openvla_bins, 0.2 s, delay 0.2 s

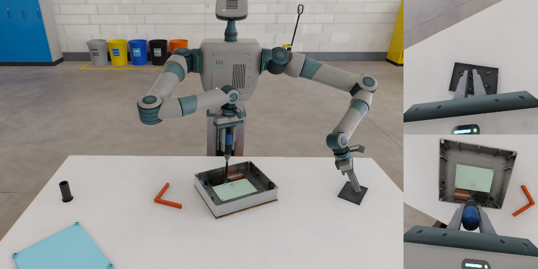R 120 60 1406, 0 89 45, -93 18 -34, 37. L 721 248 1401, 47 85 23, -38 43 -82, 13. Base. Camera 896, -1 -89 -46

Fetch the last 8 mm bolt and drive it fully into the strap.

128 128 128 128 128 128 0 129 127 127 132 122 139 26 128 128 128
